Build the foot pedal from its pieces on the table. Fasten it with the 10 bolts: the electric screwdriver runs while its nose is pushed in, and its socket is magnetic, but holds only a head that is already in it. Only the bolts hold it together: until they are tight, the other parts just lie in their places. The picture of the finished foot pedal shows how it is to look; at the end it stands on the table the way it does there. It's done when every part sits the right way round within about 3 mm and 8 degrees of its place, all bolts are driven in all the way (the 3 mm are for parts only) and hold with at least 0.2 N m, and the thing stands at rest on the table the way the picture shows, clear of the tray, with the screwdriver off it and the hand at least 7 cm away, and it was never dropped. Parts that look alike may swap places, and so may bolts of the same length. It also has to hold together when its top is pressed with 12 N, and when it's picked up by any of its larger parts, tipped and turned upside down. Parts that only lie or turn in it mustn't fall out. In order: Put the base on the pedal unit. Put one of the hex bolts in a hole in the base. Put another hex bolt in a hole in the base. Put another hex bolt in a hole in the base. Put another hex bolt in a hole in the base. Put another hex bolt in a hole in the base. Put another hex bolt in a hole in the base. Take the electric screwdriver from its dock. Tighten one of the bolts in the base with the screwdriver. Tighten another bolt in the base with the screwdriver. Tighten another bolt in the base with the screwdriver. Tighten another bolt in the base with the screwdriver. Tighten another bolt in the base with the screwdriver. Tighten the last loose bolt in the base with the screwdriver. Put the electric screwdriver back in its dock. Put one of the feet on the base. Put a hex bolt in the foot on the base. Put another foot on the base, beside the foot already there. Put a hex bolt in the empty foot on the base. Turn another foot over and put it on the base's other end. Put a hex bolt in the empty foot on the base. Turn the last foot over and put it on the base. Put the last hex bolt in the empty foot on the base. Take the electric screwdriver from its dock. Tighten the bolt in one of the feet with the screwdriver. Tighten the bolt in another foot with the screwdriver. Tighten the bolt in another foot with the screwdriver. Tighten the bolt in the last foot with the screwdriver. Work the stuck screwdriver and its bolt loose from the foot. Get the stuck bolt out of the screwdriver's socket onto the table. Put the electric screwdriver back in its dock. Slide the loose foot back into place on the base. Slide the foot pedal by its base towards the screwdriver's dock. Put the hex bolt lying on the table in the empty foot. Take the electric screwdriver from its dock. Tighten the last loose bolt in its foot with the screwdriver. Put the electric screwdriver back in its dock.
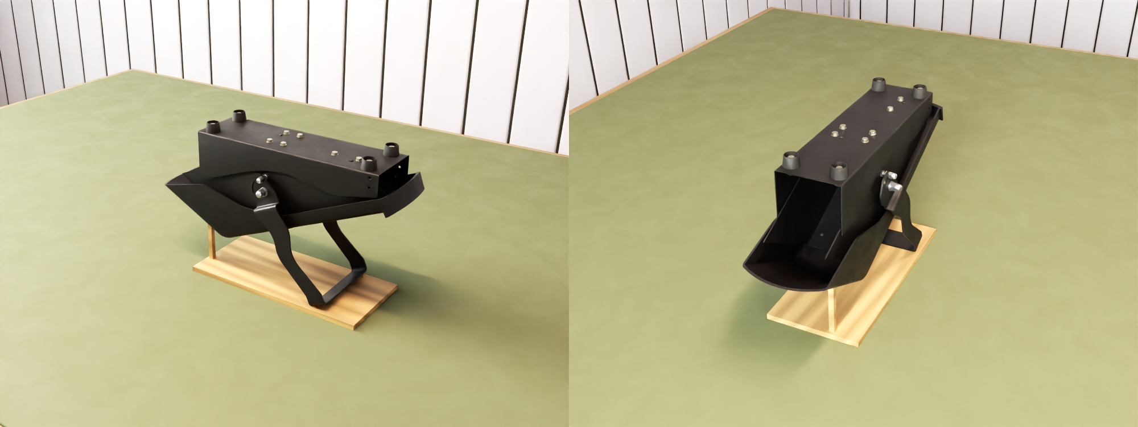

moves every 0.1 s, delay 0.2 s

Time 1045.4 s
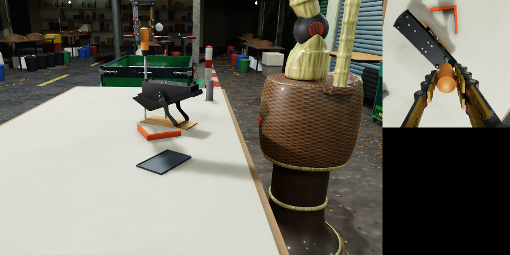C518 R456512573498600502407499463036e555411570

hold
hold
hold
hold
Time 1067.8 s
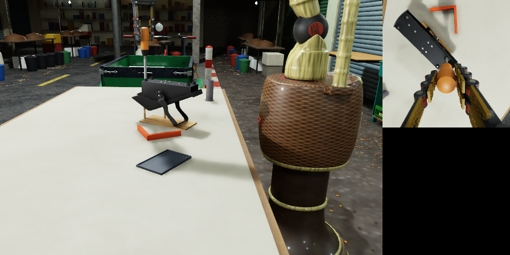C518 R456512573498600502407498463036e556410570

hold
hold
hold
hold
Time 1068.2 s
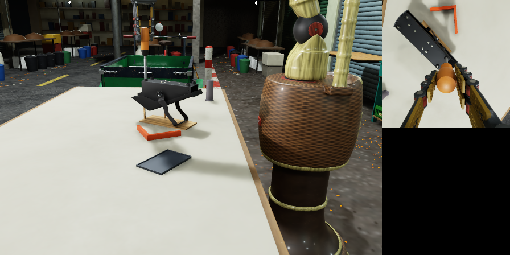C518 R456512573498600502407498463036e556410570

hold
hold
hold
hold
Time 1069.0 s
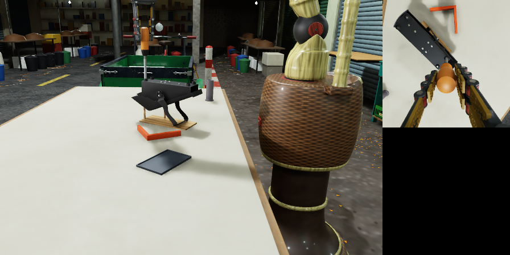C518 R456512573497600502407498463036e556410570

hold
hold
hold
hold
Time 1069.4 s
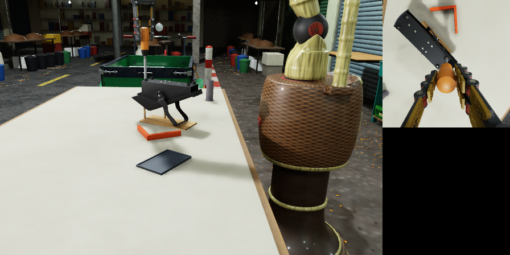C518 R456512573498600502407499463036e556410570

hold
hold
hold
hold
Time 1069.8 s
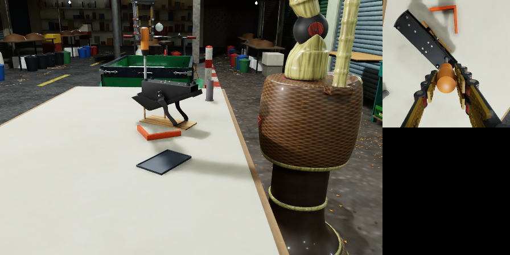C518 R456512573497600502407498463036e556410570

hold
hold
hold
hold
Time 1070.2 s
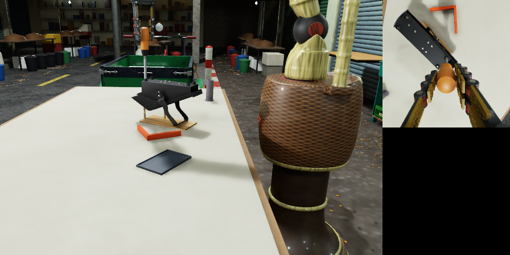C518 R456512573498600502407498463036e556410570

hold
hold
hold
hold
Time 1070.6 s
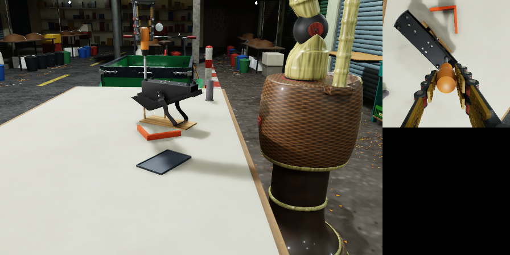C518 R456512573498600502407498463036e556410570

hold
hold
hold
hold
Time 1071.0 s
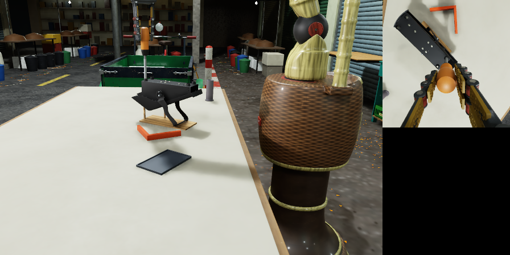C518 R456512573497600502407498463036e556410570

hold
hold
hold
hold
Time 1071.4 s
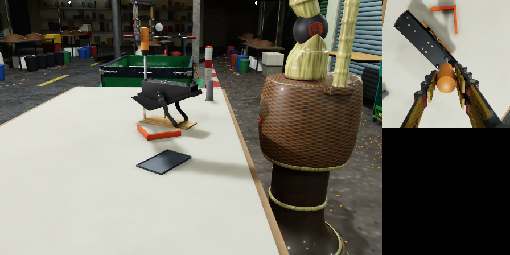C518 R456512573498600502407498463036e556410570

hold
hold
hold
hold
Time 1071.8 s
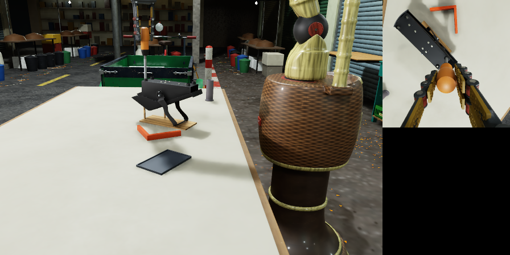C518 R456512573498600502407499463036e556410570

hold
hold
hold
hold
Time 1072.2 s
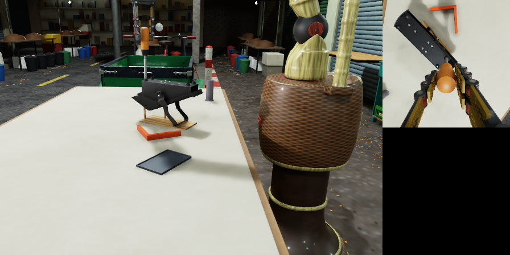C518 R456512573498600502407499463036e556410570

hold
hold
hold
hold
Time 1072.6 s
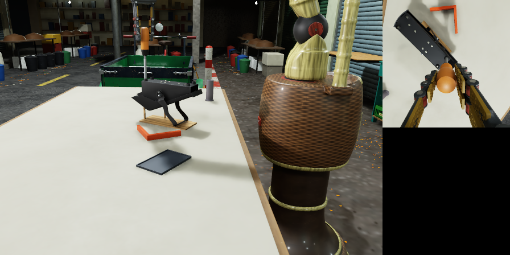C518 R456511573498600502407499463036e556410570

hold
hold
hold
hold
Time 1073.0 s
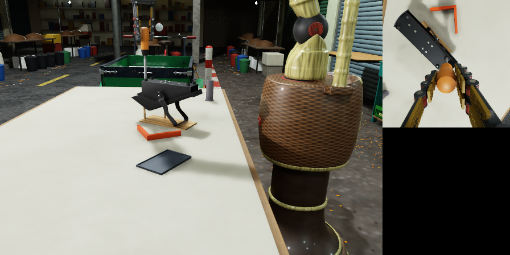C518 R456511573498600502407498463036e556410570

hold
hold
hold
hold
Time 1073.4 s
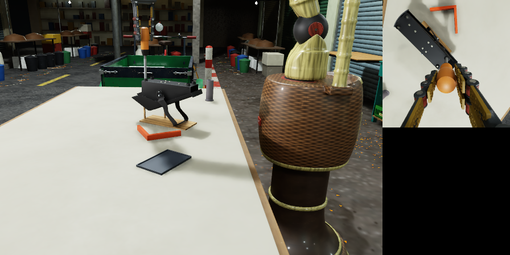C518 R456512573498600502407499463036e556410570

hold
hold
hold
hold
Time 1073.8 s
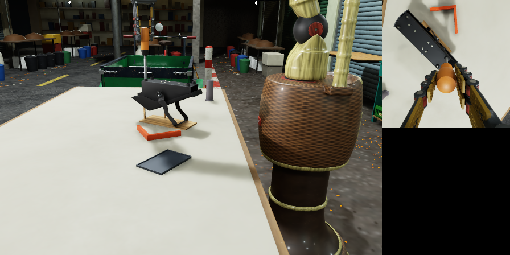C518 R456512573497600502407498463036e556410570

hold
hold
hold
hold
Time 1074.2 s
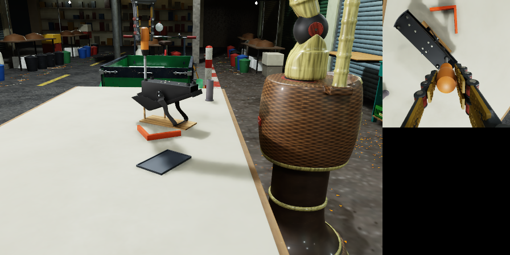C518 R456511573498600502407498463036e556410570

hold
hold
hold
hold
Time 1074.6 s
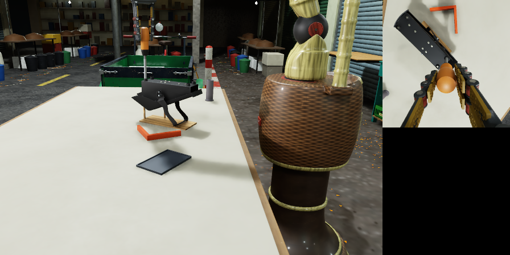C518 R456512573498600502407498463036e556410570

hold
hold
hold
hold
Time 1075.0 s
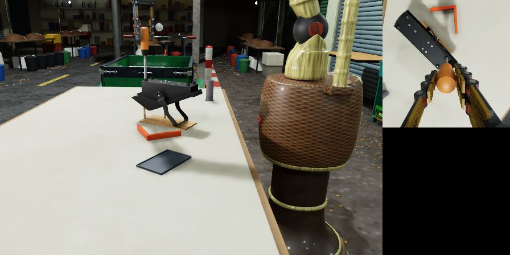C518 R456512573498600502407498463036e556410570

hold
hold
hold
hold
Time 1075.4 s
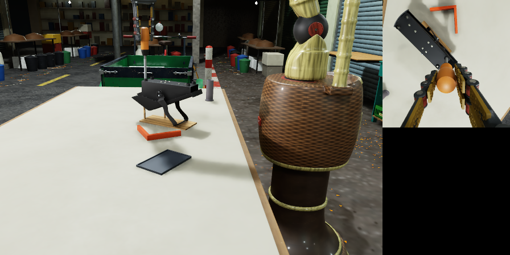C518 R456512573498600502407498463036e556410570

hold
hold
hold
hold
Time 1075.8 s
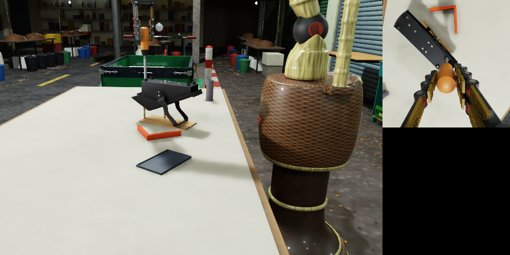C518 R456511573498600502407498463036e556410570

hold
hold
hold
hold
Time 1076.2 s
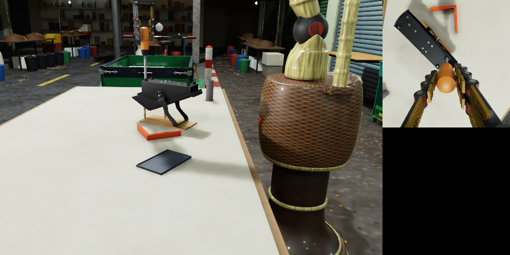C518 R456511573498600502407499463036e556410570

hold
hold
hold
hold
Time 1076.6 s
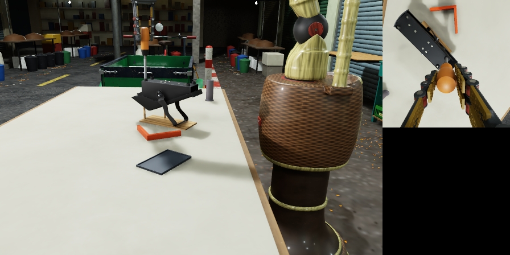C518 R456512573498600502407499463036e556410570

hold
hold
hold
hold
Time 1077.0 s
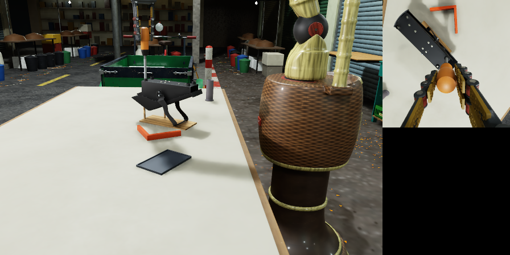C518 R456511573498600502407498463036e556410570

hold
hold
hold
hold
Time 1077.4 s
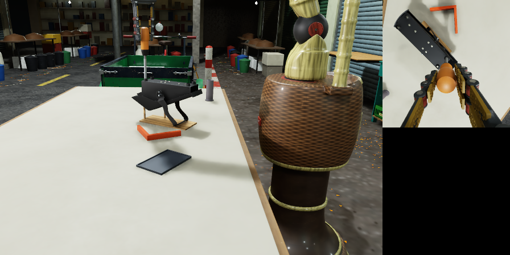C518 R456511573498600502407498463036e556410570

hold
hold
hold
hold
